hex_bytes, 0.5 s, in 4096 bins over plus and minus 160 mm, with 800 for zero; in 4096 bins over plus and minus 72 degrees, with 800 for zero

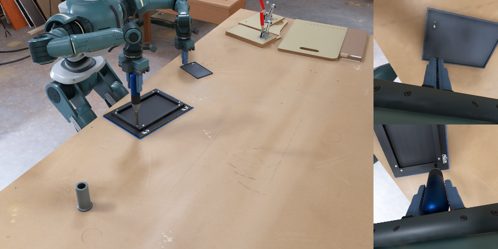R -176 790 1360, 0 100 -1, 78 0 -62, 35. L 9 950 1890, 4 100 -3, 55 -5 -83, 2. Base. Camera 991, 1 58 82, 100 -2 0

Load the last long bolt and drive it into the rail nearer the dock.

8087FF83B800800800FFE7DEA2A7536A58449A7FFF800800800
